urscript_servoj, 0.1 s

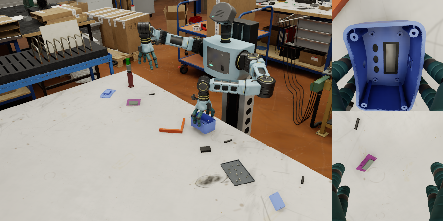R joints 109 34 -78 74 -80 116 134, 515 -198 288, 0 0 -100, 0 100 0, 112, tips 19 -66 131, 19 66 131, -19 66 131, -19 -66 131. L joints 83 56 -82 106 -93 93 -131, 465 234 64, 0 0 -100, -100 1 0, 75, tips 19 45 131, 19 -46 131, -19 -46 131, -19 45 131. Torso joints 558. Base. Camera 1400 1207 929, -50 -70 -51, -79 61 -6
servoj([1.9086, 0.5921, -1.3619, 1.2849, -1.3953, 2.0246, 2.3341]) # right
rq_move(0) # right
set_thumb([0.019, -0.066, 0.131]) # right
set_index([0.019, 0.066, 0.131]) # right
set_middle([-0.019, 0.066, 0.131]) # right
set_ring([-0.019, -0.066, 0.131]) # right
servoj([1.4474, 0.9812, -1.4240, 1.8573, -1.6241, 1.6284, -2.2778]) # left
rq_move(84) # left
set_thumb([0.019, 0.045, 0.131]) # left
set_index([0.019, -0.046, 0.131]) # left
set_middle([-0.019, -0.046, 0.131]) # left
set_ring([-0.019, 0.045, 0.131]) # left
set_torso([0.558])
set_base([0.000, 0.000, 0.0000])

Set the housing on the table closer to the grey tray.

servoj([1.4357, 0.9786, -1.4301, 1.8548, -1.6351, 1.6148, -2.2776]) # left
rq_move(117) # left
set_thumb([0.019, 0.029, 0.130]) # left
set_index([0.019, -0.017, 0.128]) # left
set_middle([-0.019, -0.017, 0.128]) # left
set_ring([-0.019, 0.017, 0.128]) # left
set_base([0.000, 0.000, -0.0003])
